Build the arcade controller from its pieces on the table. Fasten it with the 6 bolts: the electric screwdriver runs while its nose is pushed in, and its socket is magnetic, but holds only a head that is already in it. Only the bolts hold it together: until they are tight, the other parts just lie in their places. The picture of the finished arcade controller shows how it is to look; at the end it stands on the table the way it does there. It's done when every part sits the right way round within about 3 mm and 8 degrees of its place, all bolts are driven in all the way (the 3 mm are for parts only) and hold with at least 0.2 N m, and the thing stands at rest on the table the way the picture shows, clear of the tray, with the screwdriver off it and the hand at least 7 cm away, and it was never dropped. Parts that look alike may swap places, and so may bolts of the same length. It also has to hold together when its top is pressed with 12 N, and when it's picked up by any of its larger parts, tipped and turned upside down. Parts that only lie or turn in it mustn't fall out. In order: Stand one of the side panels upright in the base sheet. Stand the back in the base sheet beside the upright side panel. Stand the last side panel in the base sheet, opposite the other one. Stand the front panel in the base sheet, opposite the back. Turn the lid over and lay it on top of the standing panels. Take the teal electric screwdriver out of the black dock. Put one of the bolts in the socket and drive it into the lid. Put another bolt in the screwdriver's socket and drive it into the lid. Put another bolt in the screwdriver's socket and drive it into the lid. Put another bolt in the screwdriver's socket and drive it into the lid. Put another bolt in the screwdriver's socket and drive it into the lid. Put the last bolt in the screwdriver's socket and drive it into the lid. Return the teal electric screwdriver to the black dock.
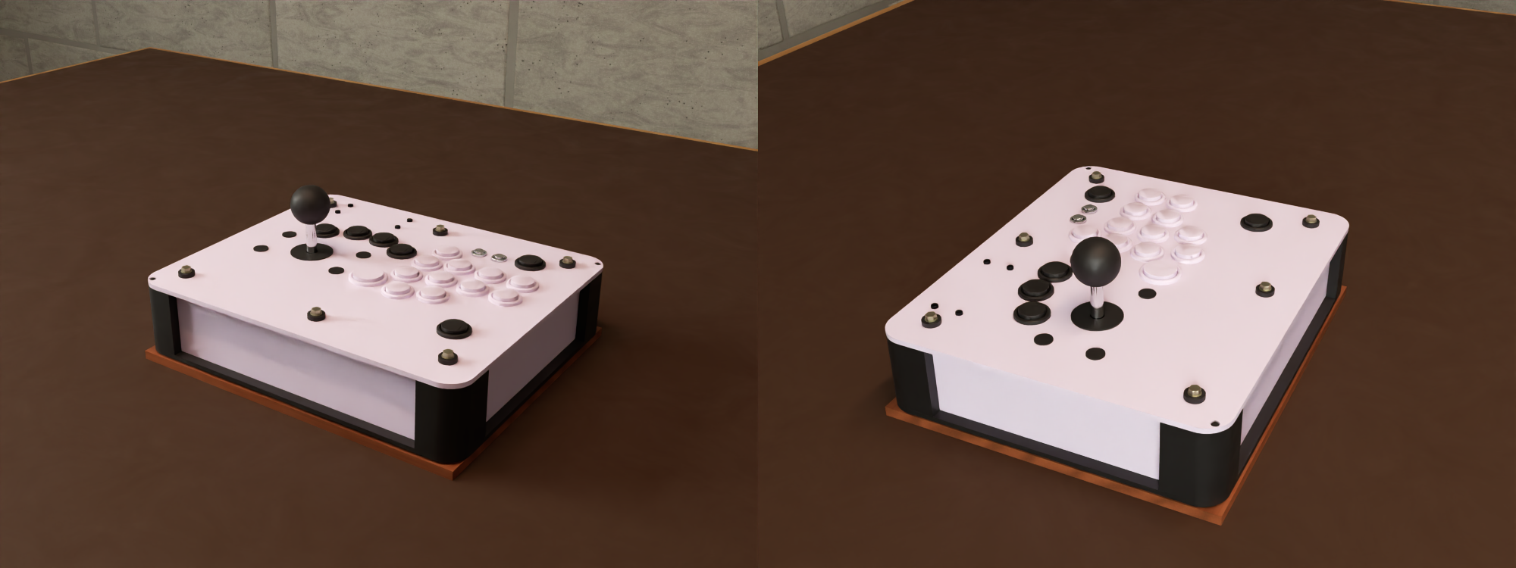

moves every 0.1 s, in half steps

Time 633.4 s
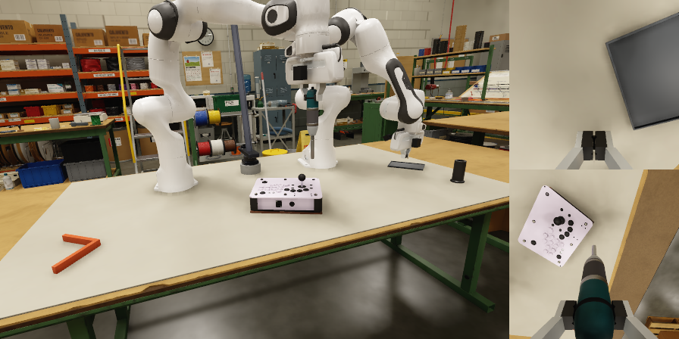C517 R539513453501600502547501412033e437448516 L662588554496600500585503553002e588451555

R500498500 L491482395497540508500
L483482397496540511500
L474484397495540512500
L465484401494538514500
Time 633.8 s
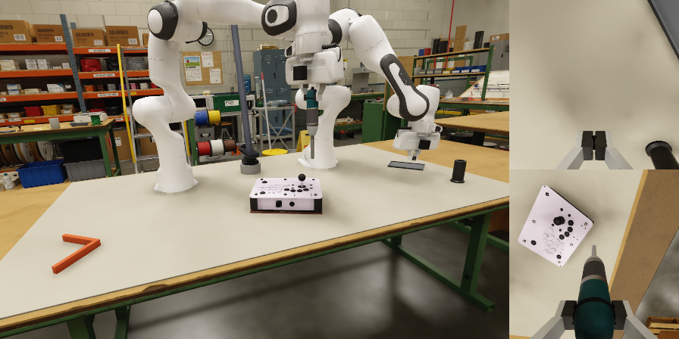C517 R539513453501600502547501412033e437448516 L658584532488599500596511526002e583452553

L459484404494538514500
L458484405492538515500
L455486404491538518500
L452486408489538519500
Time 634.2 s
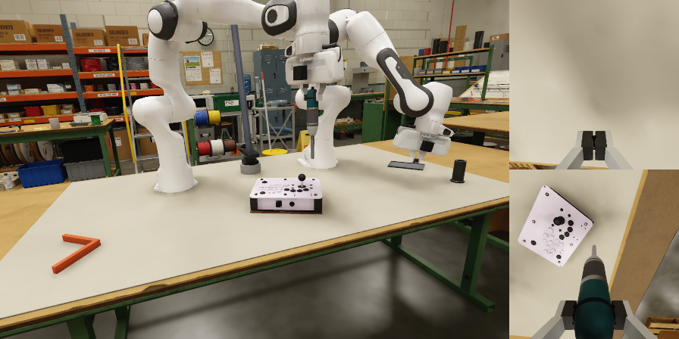C517 R539513453501600501547501412033e437448516 L648581512476597500597524497002e582452553

L448484412487538520500
L440482416486536521500
L435484418486536522500e497510486
L425486421485536523500
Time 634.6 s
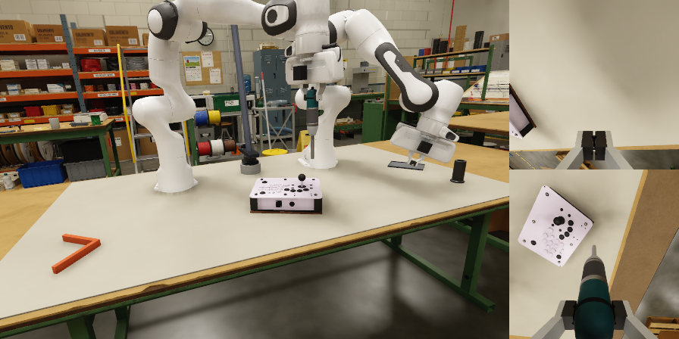C517 R539513453501600502547501412033e437448516 L635577494462592500587536467002e582454551

L421486425483534524500
R500498500 L419484431480532528500
L419486435480534528500
L419484435478532529500
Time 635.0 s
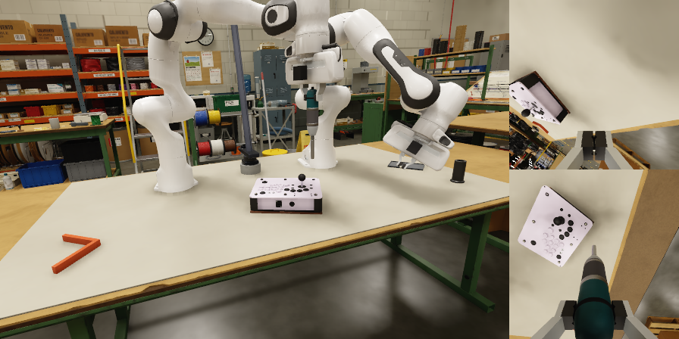C517 R539513453501600501547501412033e437448516 L617574479445584501568545441002e582456548

L415482437477530529500
L412484443473528531500
L405484449471528532500
L402484455472526534500
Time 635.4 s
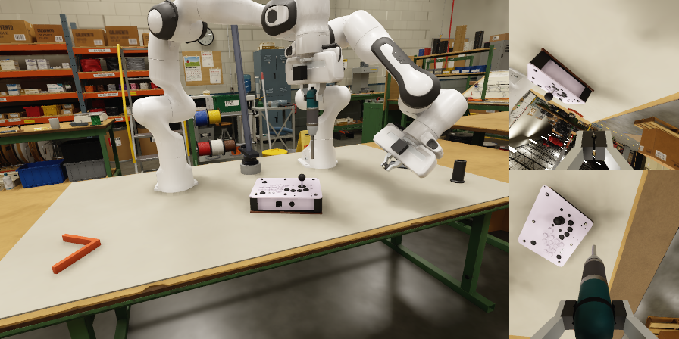C517 R539513453501600501547501412033e437448516 L597570468428569500542544420002e582459544

L400486460470524535500
L398486466469520536500
L398486470467518537500
L398486470467518537500
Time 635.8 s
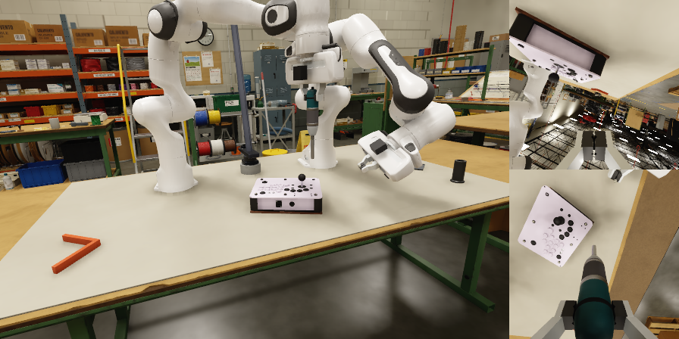C517 R539513453501600501547501412033e437448516 L575567460413549500517531406002e582462541

L401488471466516539500
L402486473464514540500e494528474
L405488475466510539500
L411488477471508532500
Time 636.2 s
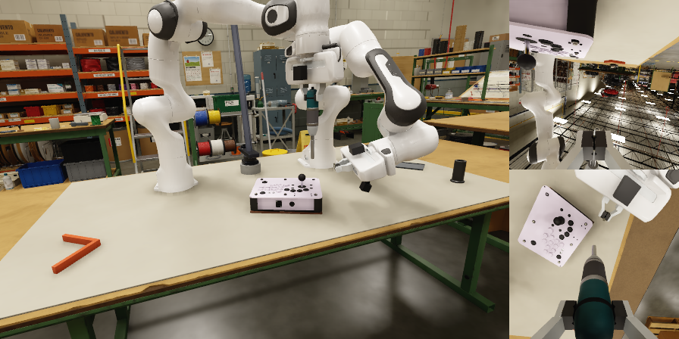C517 R539513453501600501547501412033e437448516 L554564455403524501501508400002e581467536

L423490480478506524500
L434494488489502514500
L447498497496500506500
L464500500
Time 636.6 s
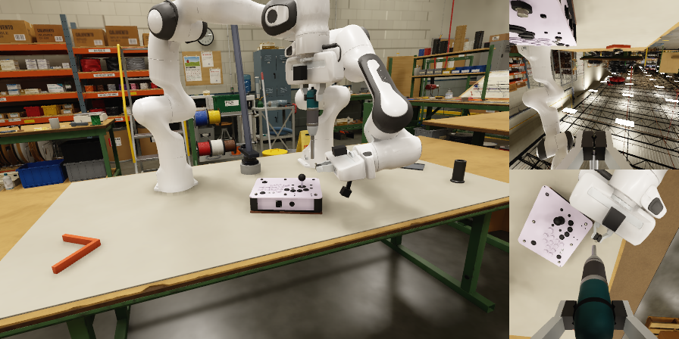C517 R539513453501600502547501412033e437448516 L541563453401515503497500400002e579470534

L478498500
L489500501
hold
hold
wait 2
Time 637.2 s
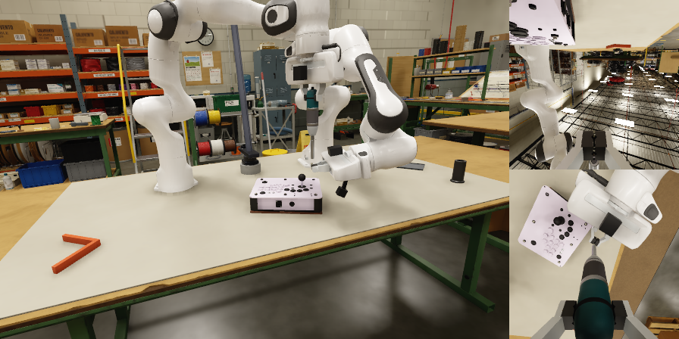C517 R539513453501600502547501412033e437448516 L539563453401515502498501400002e578469534

hold
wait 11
L500498500504500500500
L500496500509500500500
L501494502515500499500
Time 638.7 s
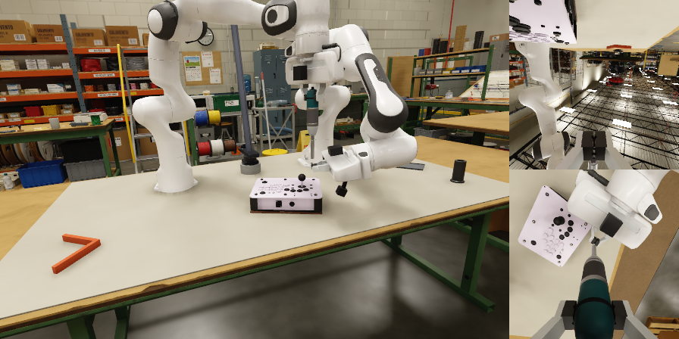C517 R539513453501600502547501412033e437448516 L539563453401515503498505400002e578469534

L501494502520500499500
L501492502521500501500
L501490502521500501500
L503492501518500500500
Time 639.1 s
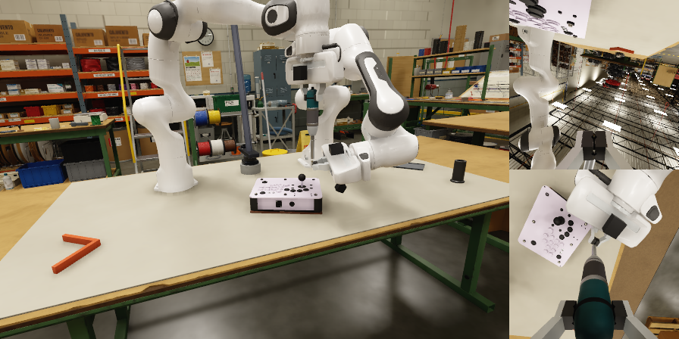C517 R539513453501600502547501412033e437448516 L539561454401515505498521402002e578469534

L503494501513500500500
L501496502507500501500
L500494500504500500500
hold
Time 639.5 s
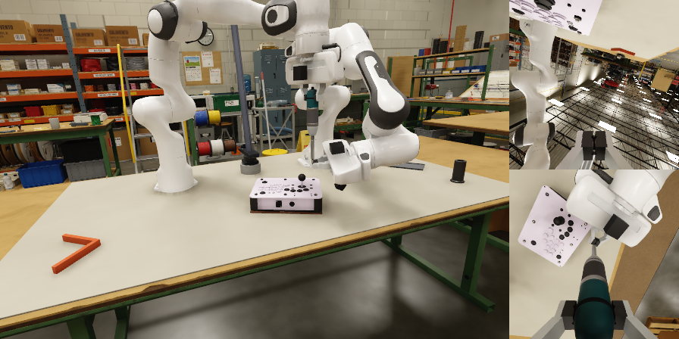C517 R539513453501600502547501412033e437448516 L540560454401514506498527404002e578469535

L500494500
hold
L499496503
L500496504
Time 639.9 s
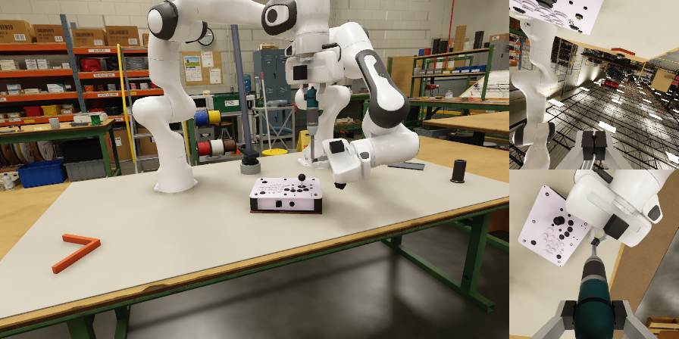C517 R539513453501600502547501412033e437448516 L540559454401515506498527404002e578468535

L499496503498500501500
L500496500494500501500
L500498500489500501500e492498502
L500498500483500502500
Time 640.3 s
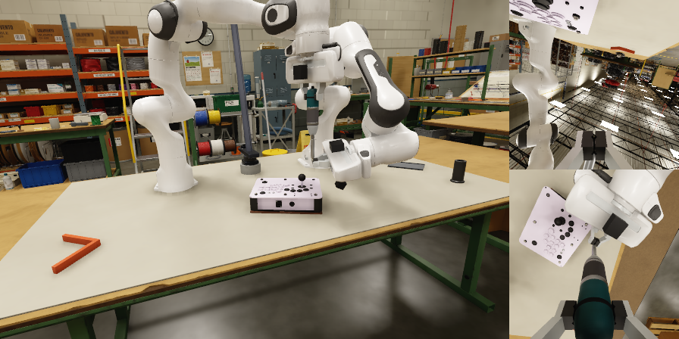C517 R539513453501600502547502412033e438448516 L540559454401515505498521402002e578468536

L497498499480500501500
L500498496480500501500
L500498496480500501500
L500498496482500500500
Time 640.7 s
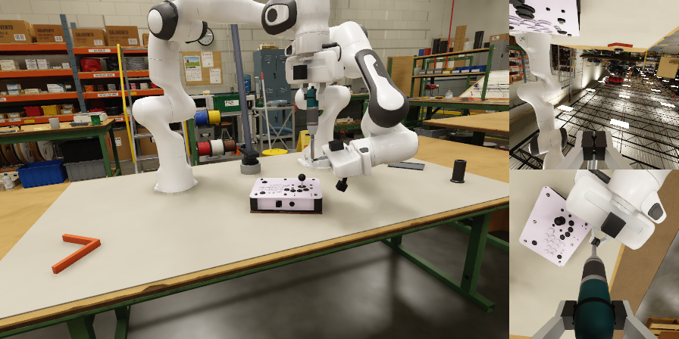C517 R539513453501600502547501412033e438448516 L540559453401515503498506400002e577468536

L498498496487498500500
L498498496492500502500
L499496498496500502500
L500492500
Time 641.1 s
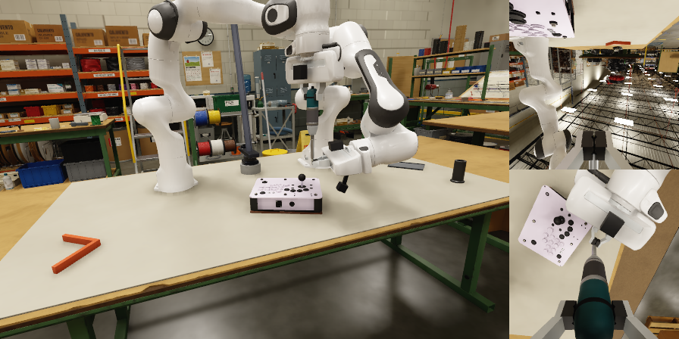C517 R539513453501600501547501412033e438448516 L539559453401514502499501400002e577468536

L500488500
L500486500
L500488500
hold
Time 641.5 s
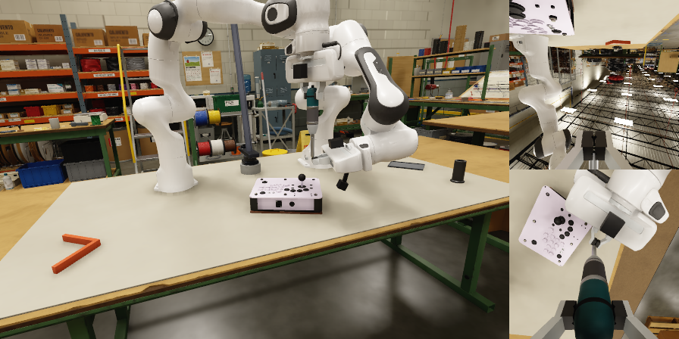C517 R539512453501600501547501412033e437448516 L539557453401515502499501400002e578466537

hold
hold
L501500502
L500504500
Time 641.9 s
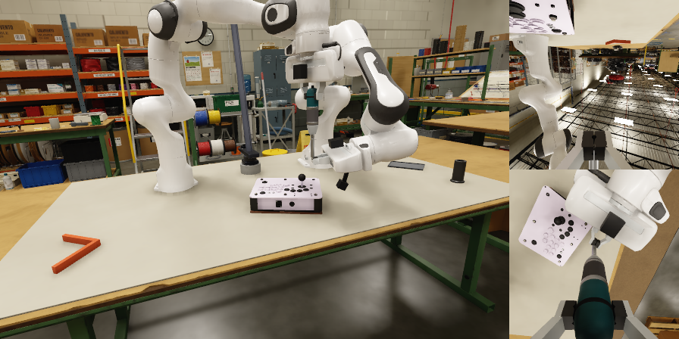C517 R539512453501600502547501412033e437448516 L539557453401514502499501400001e578466537

L500506500
hold
L500500500
hold
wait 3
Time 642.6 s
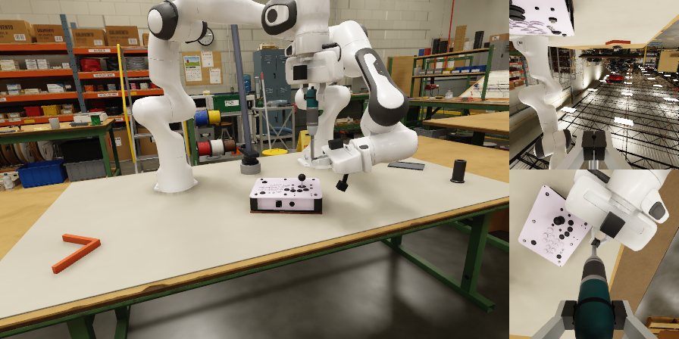C517 R539513453501600501547501412033e437448516 L539558453401514502499501400001e578467536

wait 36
L500500500500500500516
hold
hold
hold
hold
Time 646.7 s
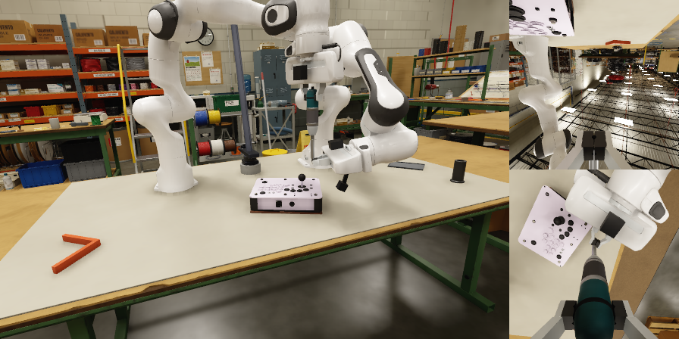C517 R539513453501600502547501412033e437448516 L539558453401514501499501400001e578467536

hold
hold
hold
L503500501
L513498500
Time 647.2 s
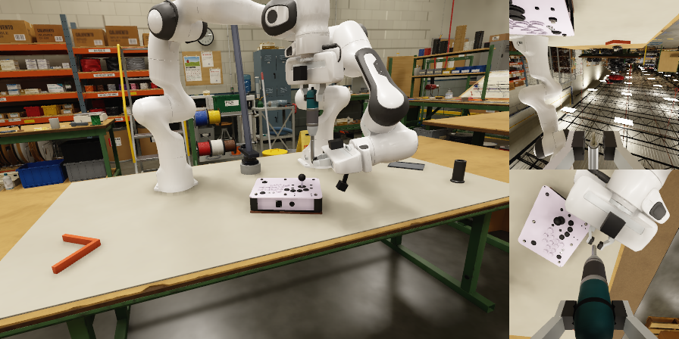C517 R539513453501600502547501412033e438448516 L539558453401514502499501400017e578467536

R501498502 L529494499
R503502510 L555488502
R504510522 L573482508
R510518542 L585470523
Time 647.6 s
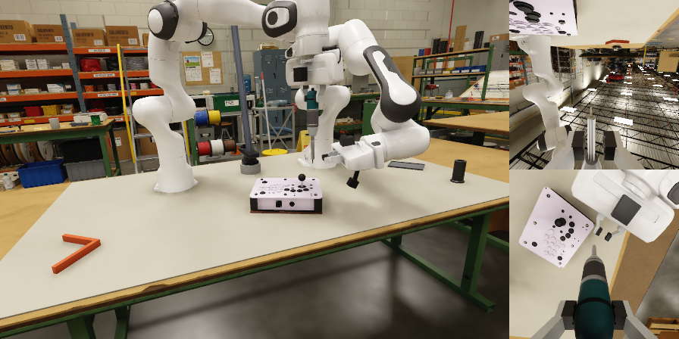C517 R540515455501600502547501412033e437448517 L550556454401514501499501400017e582466537

R512524561 L582462535
R516528577 L579460537
R517532585 L574462533
R518534587 L562468527e513484518
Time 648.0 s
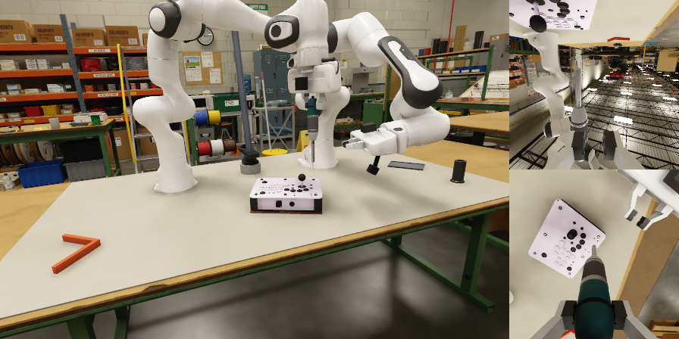C517 R543521470501600501547501412033e436446521 L567547461401514501499501400017e587461543

R520536586 L549474523
R519538584 L530482516
R519538584 L519488511
R517534579
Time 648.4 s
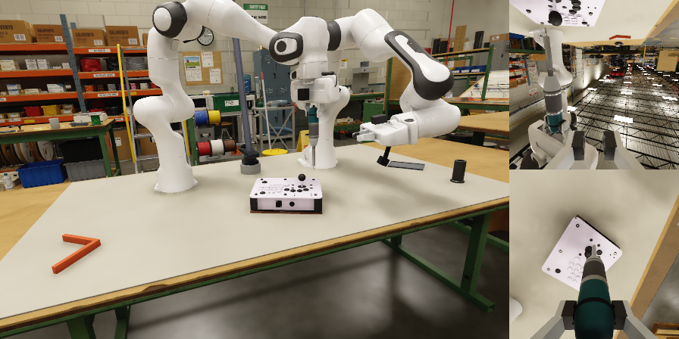C517 R547529488501600501547501412033e437445525 L574543465401514501499501400017e589459546

R515528575
R511524559
R510520542
R505520520 L500500500
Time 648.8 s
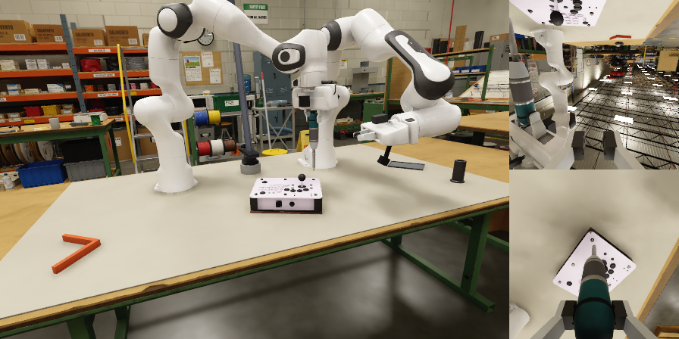C517 R550535501501600501547501412033e439446527 L575543465401514501499501400017e589459546

R504518507
R500516500
R500510500
R500504500
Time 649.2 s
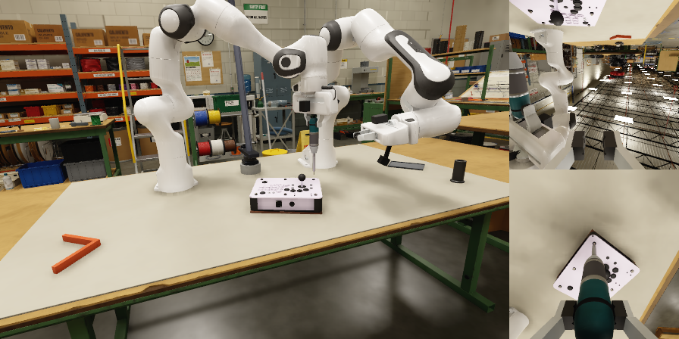C517 R550539502501600502547501412033e440446526 L575543465401514501499501400017e589459546

hold
hold
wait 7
R499500498
R499508498
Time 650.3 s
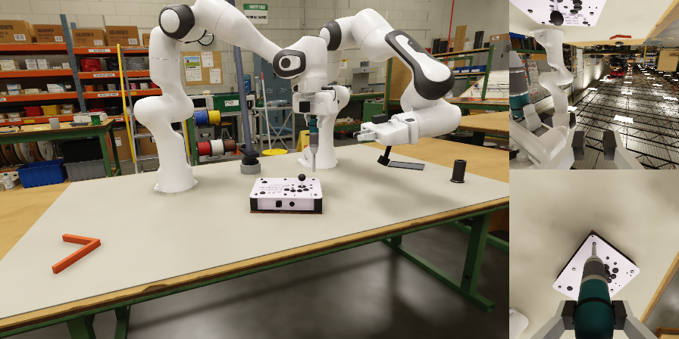C517 R550540502501600502547501412033e440446526 L575543465401514501499501400017e589459546

R500516500
R498518501
R498512501498500501500
R500504500
